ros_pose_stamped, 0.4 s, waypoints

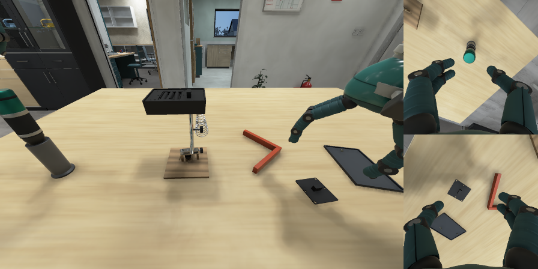R 382 -237 121, 12 8 -99, 66 73 14, 101, tips 0 -60 145, 12 58 147, -12 58 147. L 435 371 280, -1 -2 -100, -51 86 -2, 59, tips 0 39 146, 12 -38 146, -12 -37 146. Base. Head 0 35. Camera 196 0 286, 82 0 -57, 0 -100 0
right_pose: {position: {x: 0.3821, y: -0.2374, z: 0.1211}, orientation: {x: 0.360, y: 0.930, z: 0.060, w: 0.041}}
right_gripper: {position: 0.1013}
right_thumb: {thumb_x: 0.0000, thumb_y: -0.0602, thumb_z: 0.1454}
right_index: {index_x: 0.0115, index_y: 0.0583, index_z: 0.1467}
right_middle: {middle_x: -0.0115, middle_y: 0.0581, middle_z: 0.1467}
left_pose: {position: {x: 0.4349, y: 0.3709, z: 0.2803}, orientation: {x: 0.266, y: -0.964, z: 0.010, w: 0.009}}
left_gripper: {position: 0.0593}
left_thumb: {thumb_x: 0.0000, thumb_y: 0.0390, thumb_z: 0.1456}
left_index: {index_x: 0.0115, index_y: -0.0375, index_z: 0.1464}
left_middle: {middle_x: -0.0115, middle_y: -0.0373, middle_z: 0.1462}
base: {forward: 0.0000, left: 0.0000, turn_left: 0.000}
head: {pan: 0.001, tilt: 0.613}

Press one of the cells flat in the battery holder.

right_pose: {position: {x: 0.4042, y: -0.1946, z: 0.2058}, orientation: {x: 0.259, y: 0.965, z: 0.037, w: 0.032}}
right_gripper: {position: 0.0749}
right_thumb: {thumb_x: 0.0000, thumb_y: -0.0502, thumb_z: 0.1455}
right_index: {index_x: 0.0115, index_y: 0.0396, index_z: 0.1418}
right_middle: {middle_x: -0.0115, middle_y: 0.0394, middle_z: 0.1407}
left_pose: {position: {x: 0.4350, y: 0.3711, z: 0.2801}, orientation: {x: 0.266, y: -0.964, z: 0.011, w: 0.009}}
left_gripper: {position: 0.0600}
left_thumb: {thumb_x: 0.0000, thumb_y: 0.0400, thumb_z: 0.1453}
left_index: {index_x: 0.0115, index_y: -0.0378, index_z: 0.1465}
left_middle: {middle_x: -0.0115, middle_y: -0.0376, middle_z: 0.1463}
base: {forward: 0.0002, left: 0.0000, turn_left: 0.000}
